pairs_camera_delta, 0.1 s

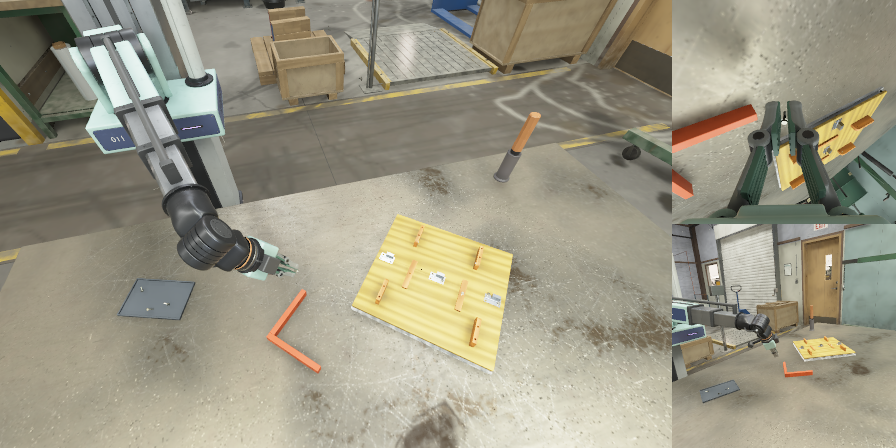R -107 102 696, 48 31 82, 39 -91 12, 6. Base. Camera 670, -1 -64 -77

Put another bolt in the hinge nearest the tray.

position x=+48 y=-8 z=+3 rotation rx=-12.4 ry=-11.2 rz=-14.0 grip=-2 | base forward=+0 left=+0 turn_left=+0.0
